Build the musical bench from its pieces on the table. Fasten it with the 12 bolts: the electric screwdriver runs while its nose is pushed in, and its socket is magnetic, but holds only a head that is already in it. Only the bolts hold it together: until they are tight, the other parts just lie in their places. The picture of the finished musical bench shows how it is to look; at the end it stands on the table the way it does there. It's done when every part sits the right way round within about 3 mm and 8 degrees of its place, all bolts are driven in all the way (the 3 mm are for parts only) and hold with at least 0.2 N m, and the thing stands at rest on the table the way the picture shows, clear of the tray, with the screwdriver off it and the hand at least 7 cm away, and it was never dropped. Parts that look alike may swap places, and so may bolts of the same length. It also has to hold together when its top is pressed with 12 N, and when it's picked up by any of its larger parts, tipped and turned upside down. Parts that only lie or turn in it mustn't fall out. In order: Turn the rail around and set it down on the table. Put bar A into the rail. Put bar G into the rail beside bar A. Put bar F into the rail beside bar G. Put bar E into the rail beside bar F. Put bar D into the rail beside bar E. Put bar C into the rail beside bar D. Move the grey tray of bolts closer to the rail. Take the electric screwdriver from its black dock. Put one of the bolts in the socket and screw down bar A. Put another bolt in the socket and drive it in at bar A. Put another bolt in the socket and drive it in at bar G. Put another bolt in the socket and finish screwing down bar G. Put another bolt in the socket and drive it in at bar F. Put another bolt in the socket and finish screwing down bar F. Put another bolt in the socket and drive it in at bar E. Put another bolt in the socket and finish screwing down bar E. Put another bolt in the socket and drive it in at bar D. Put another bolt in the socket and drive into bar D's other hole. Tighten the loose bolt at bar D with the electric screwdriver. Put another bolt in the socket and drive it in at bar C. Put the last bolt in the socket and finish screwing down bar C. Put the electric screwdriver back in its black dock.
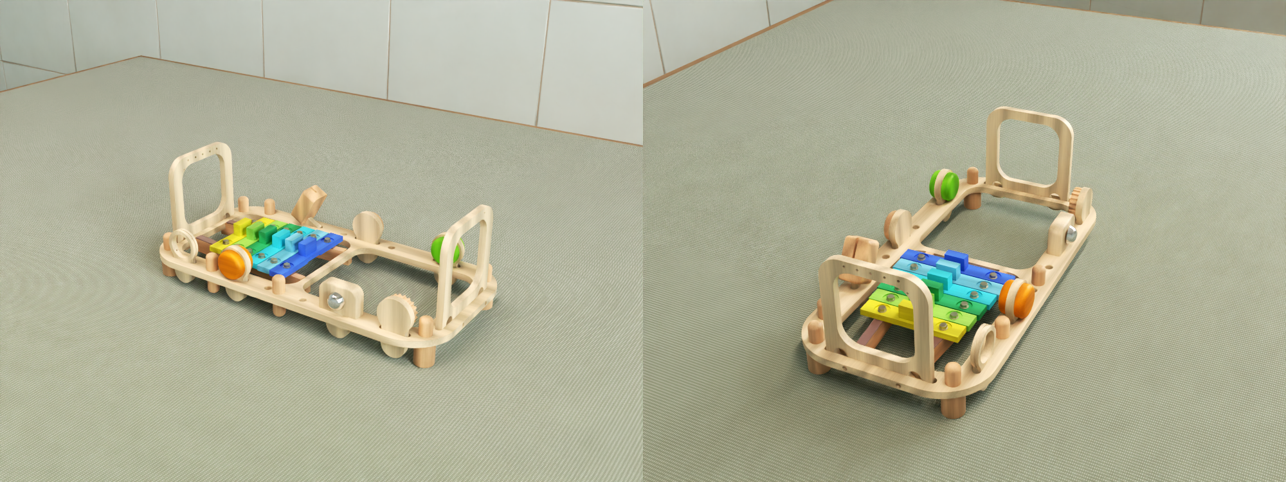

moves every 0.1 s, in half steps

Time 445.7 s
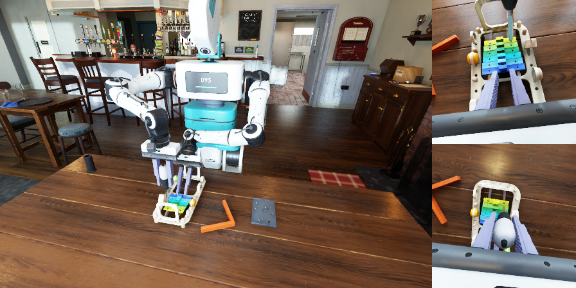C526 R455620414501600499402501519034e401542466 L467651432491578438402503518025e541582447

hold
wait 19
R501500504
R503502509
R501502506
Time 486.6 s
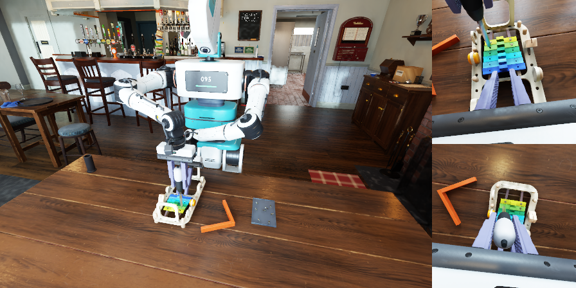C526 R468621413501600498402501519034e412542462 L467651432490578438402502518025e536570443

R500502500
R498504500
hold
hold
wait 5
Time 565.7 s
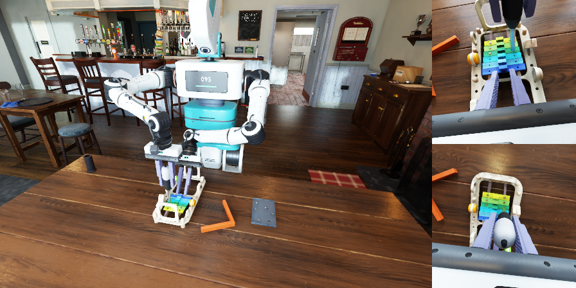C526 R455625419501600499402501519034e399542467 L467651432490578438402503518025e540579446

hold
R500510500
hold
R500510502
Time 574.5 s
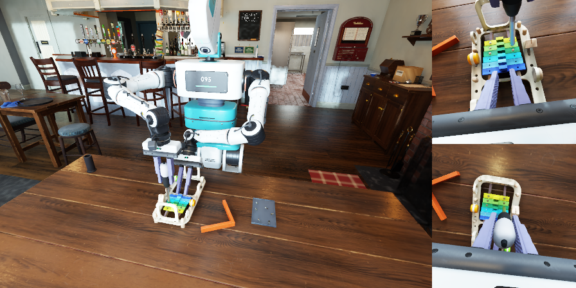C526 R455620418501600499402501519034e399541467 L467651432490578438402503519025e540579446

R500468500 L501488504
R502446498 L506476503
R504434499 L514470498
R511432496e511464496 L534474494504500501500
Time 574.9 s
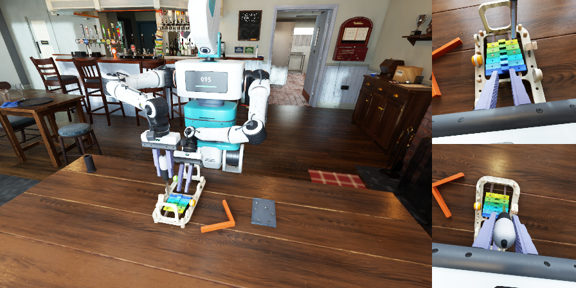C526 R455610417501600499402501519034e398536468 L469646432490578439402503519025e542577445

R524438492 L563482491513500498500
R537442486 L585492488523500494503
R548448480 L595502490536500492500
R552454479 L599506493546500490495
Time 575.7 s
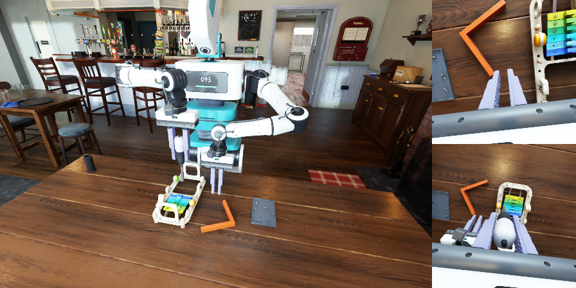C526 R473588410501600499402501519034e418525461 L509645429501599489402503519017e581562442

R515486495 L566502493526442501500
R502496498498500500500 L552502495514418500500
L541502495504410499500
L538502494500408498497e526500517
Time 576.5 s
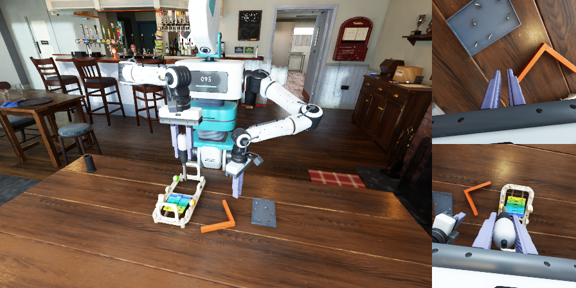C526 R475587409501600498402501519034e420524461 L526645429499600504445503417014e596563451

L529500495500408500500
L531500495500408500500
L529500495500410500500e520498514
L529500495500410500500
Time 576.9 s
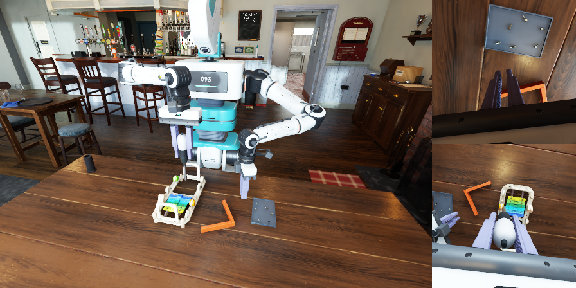C526 R475587410501600498402501519034e420524461 L531645427496600502521503402012e601564455

L529498495500408500500
L531500495502408500500
L531502495502410500500
L529502495500410500503
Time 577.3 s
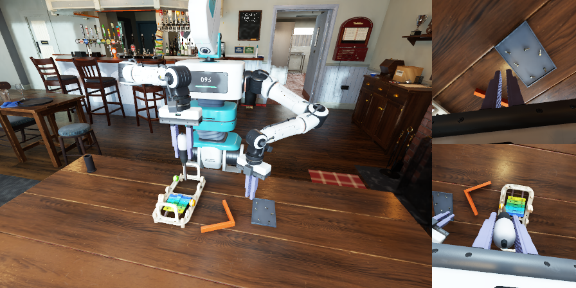C526 R475586410501600498402501519034e420524461 L537645424495600500579504439012e605565459

L531500495500408498500
L532500493500408500500e516494515
L532500491500408500495
L534502492500410500494
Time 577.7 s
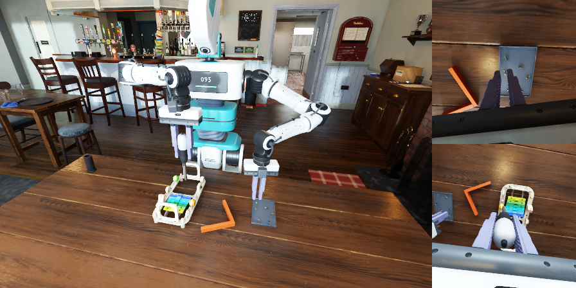C526 R475586410501600498402501519034e420524461 L544645421497600497600504506015e609564462

L536504494500410500500
L536508494500410500500
L538516492500412500500
L536524492500428500500
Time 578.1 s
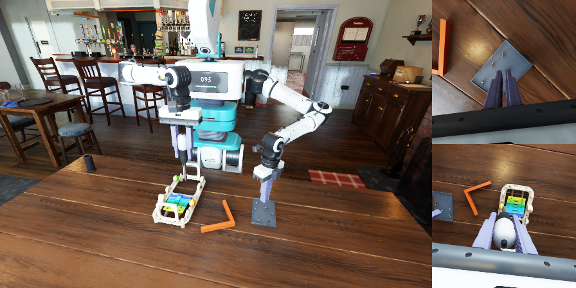C526 R475587410501600498402501519034e420524461 L553647418499600496573504569007e613564467

L532528493500456500500
L525522494500480500500
L511510496
hold
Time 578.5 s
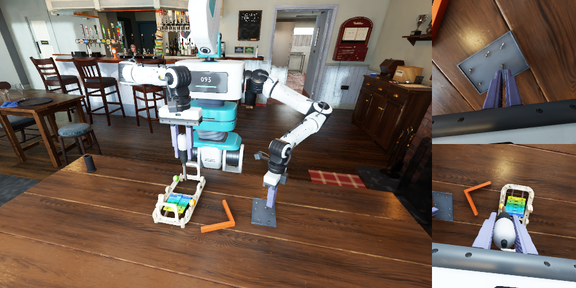C526 R475587410501600498402501519034e420524461 L559652416500600496556503583007e614565469

hold
hold
hold
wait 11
L500512500e499496496
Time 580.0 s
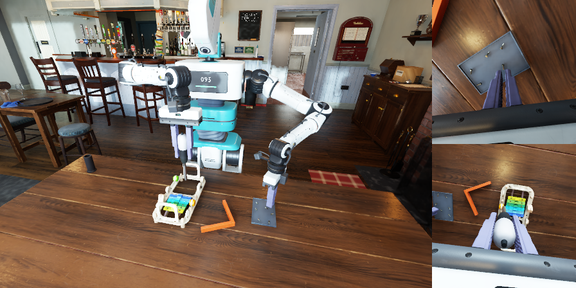C526 R475587410501600498402501519034e420524461 L559652416500600496557504582007e614565469

L500526500500502500500
L500526500
L502520502
L502514502
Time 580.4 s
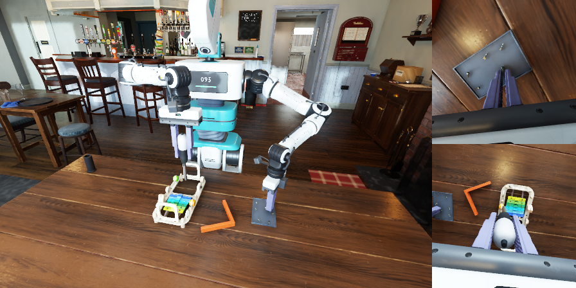C526 R475587410501600498402501519034e420524461 L559657416500600496557503582007e613566468

L500510502
hold
L500504500
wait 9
L500502500500500500493
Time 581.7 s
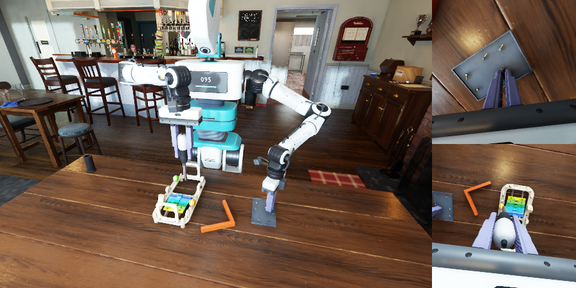C526 R475587410501600498402501519034e420524461 L559658416500600496557503582008e613566468

hold
hold
hold
hold
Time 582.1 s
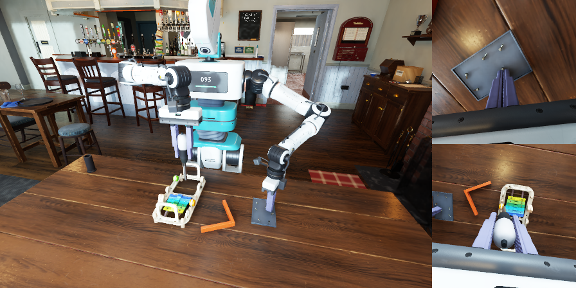C526 R475587410501600498402501519034e420524461 L559658416500600496557503582001e613567468

hold
hold
hold
hold
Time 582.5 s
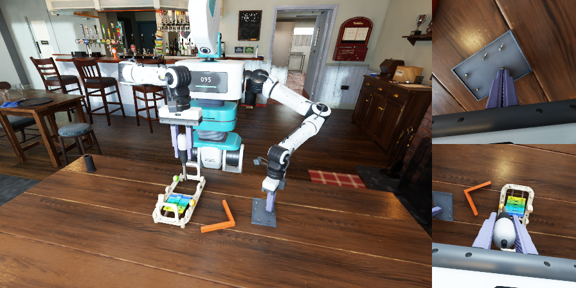C526 R475586410501600498402501519034e420524461 L559658416500600496557503582001e613567468

hold
hold
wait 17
L496494501
L487474502500502500500
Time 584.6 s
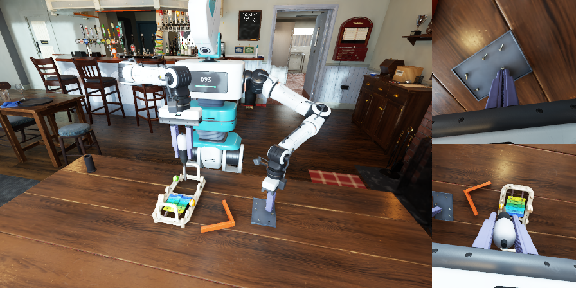C526 R475587410501600498402501519034e420524461 L559658416500600496558503582002e613566468

L478456500494516501500
L468448498486546502500
L458450497480570501500
L452460496474580499500
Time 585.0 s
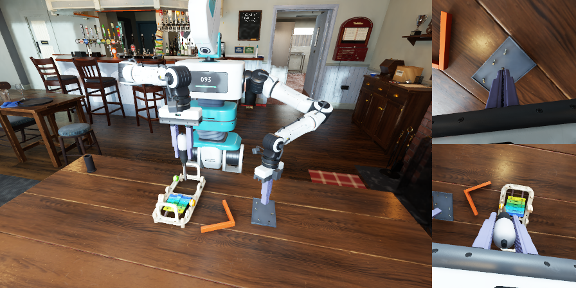C526 R475586410501600498402501519034e420524461 L551647416496599486580511559002e614563468

L448474497472582495500
L447482499471582491500
L448486497468582488500
L450488495466582484500e497498495
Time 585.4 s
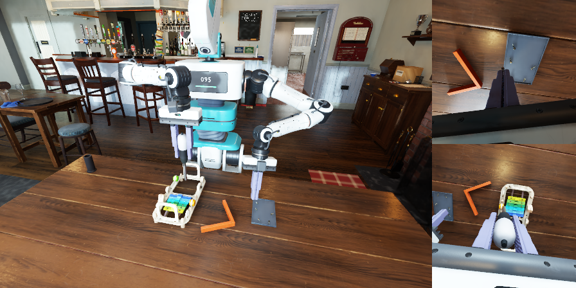C526 R475587409501600498402501519034e420524461 L538642417488594468599511495002e614563468

L452488496467580480500
R500500500 L452488496466578476500
L452490498462576471500
L454488498461574469500
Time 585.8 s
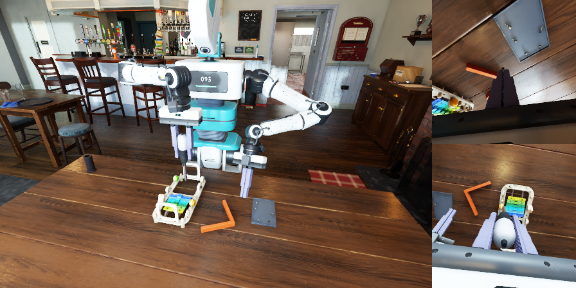C526 R475587409501600498402501519034e420524461 L527640417481586453578484439002e612565466

L456488498461570465500
L458488499460568461500e477512478
L456488498459566456500
L456486496457564454500
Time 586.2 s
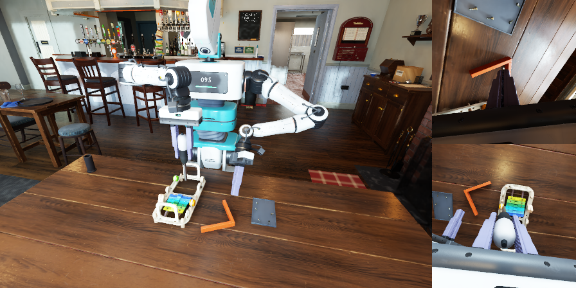C526 R475587410501600498402501519034e420525461 L518638418476576439527445421002e607568462

L456484498456560452500
L458484499454556447500
L458486499455552445500e455510468
L458486497457548446500
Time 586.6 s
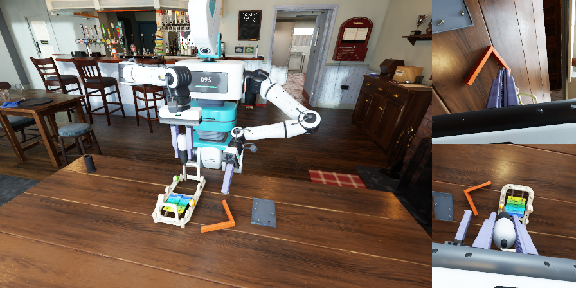C526 R475587409501600498402501519034e420524461 L510635417474562426468422446002e598571456

L460486497459542446500
L460486499459538446500
L459486501461534446500e439506467
L461488501462530449500
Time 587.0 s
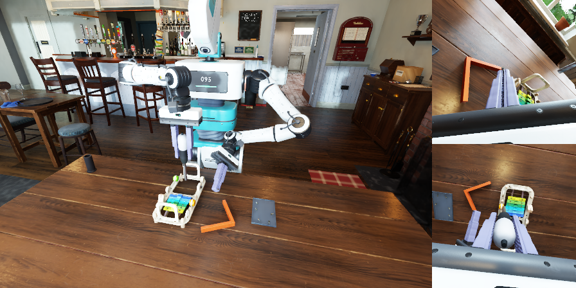C526 R475587409501600498402501519034e420524461 L502632416473547416426434487002e586573449

L461488501464526451500
L461486501464522453500
L459486501465518453500e445518490
R501502504 L457488503469516456500e455526502
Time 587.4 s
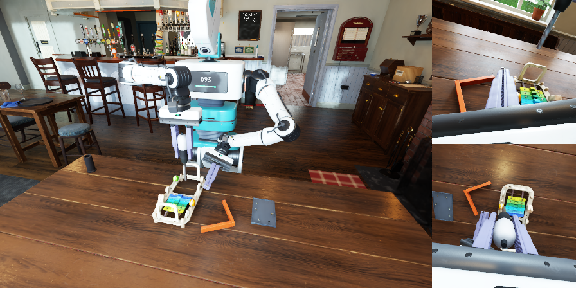C526 R475587409501600498402501519034e420524461 L494628415472533410407466516002e573576445

R503506507 L455488504471514458500e458528507
R502508511 L453486504470512460500e458528509
R502510513 L451488504479508470500e460526509
R502512514 L453490504490504486500
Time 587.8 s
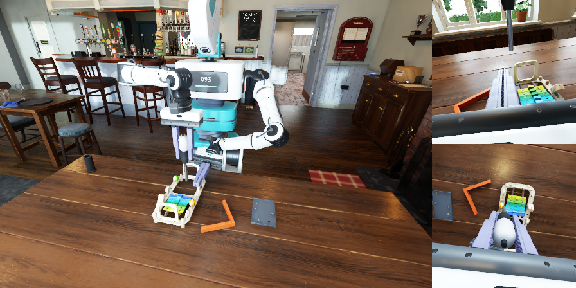C526 R476589412501600498402501519034e418525461 L483624415472522406404499528002e563582447

R503514517 L463492504
R503514517
R502510513
R501504506 L500500500
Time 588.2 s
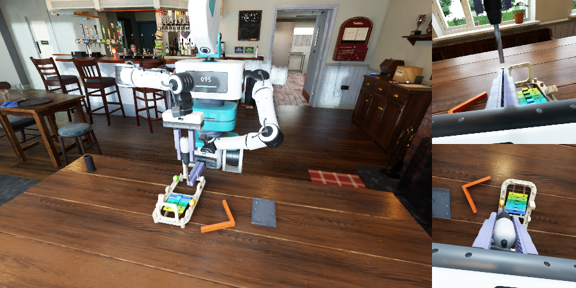C526 R476592415501600498402501519034e416526462 L479624416472521406404500529002e559583447

hold
hold
hold
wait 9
R500498500500494500500
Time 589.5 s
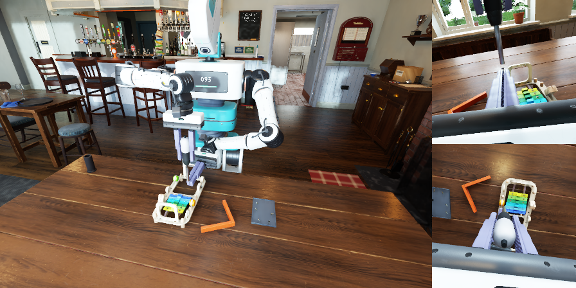C526 R476592415501600498402501519034e416527462 L479624416472521406404500529002e559583447

R501498504500478500500
R503498507500462500500
R503500509500454500500
R502500511500452500500
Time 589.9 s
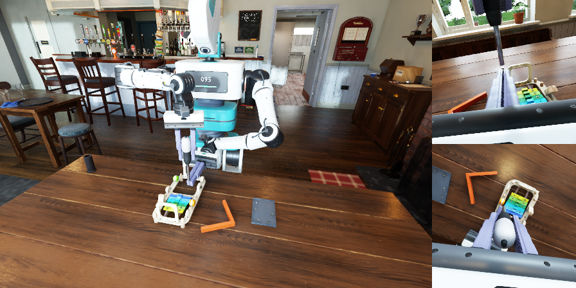C526 R477592416501600498400501494034e416527462 L479624416472521406404500529002e559583447

R502500511500456500500
R501498506500466500500 L500498502
R502500502500482500500
R502502500500494500500
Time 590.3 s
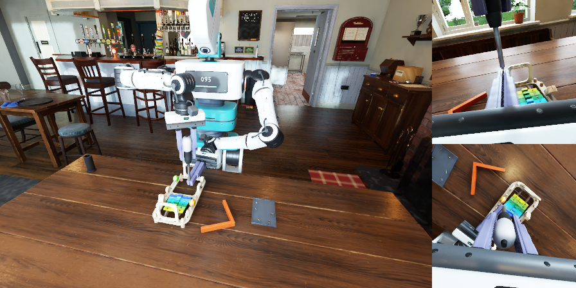C526 R478593418502600499405501468034e415528462 L479623416472521406404500529002e559583447

R500502500
R500502500
hold
R500502500 L500498500498500500500
R500504500
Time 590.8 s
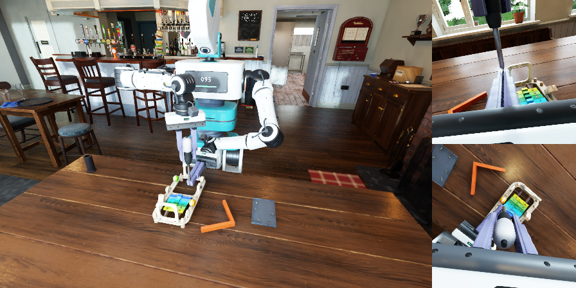C526 R478593418502600499405501468034e415529462 L479624416472521406404500529002e559583447

hold
hold
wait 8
R500502502
R499498506e500492502
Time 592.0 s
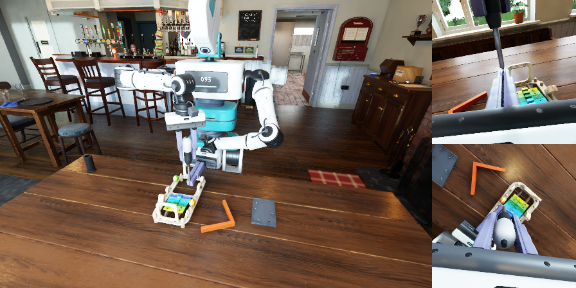C526 R478593418502600499405501468034e415529462 L479624416472521406404501529002e559583447

hold
hold
R500498500502500500500
R500500500
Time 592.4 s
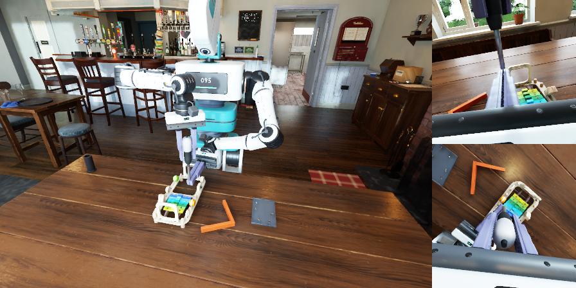C526 R477593419502600499405501468034e415528462 L478623416472520406404500529002e559583447

R500502502
hold
R500500502
L500500498
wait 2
